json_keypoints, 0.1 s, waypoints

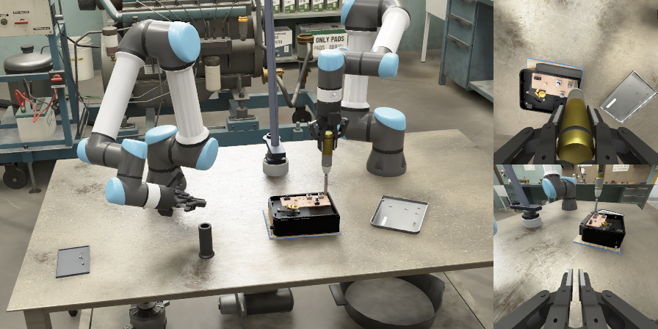R 392 -319 105, -32 87 -39, 94 34 0, 8. L 348 107 253, 1 -1 -100, -14 99 -1, 36. Camera 2127 -376 1045, -90 11 -43, 14 99 -3
{"right": {"points": [429.7, -422.6, 151.4, 378.7, -323.6, 104.7, 405.0, -314.0, 104.6]}, "left": {"points": [347.4, 108.1, 373.5, 344.3, 134.5, 253.1, 352.0, 79.1, 253.8]}}

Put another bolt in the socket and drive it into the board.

{"right": {"points": [430.0, -422.3, 151.9, 378.3, -323.8, 104.7, 405.5, -313.8, 104.7]}, "left": {"points": [347.9, 108.0, 370.5, 345.2, 130.5, 250.3, 351.5, 83.6, 250.7]}}
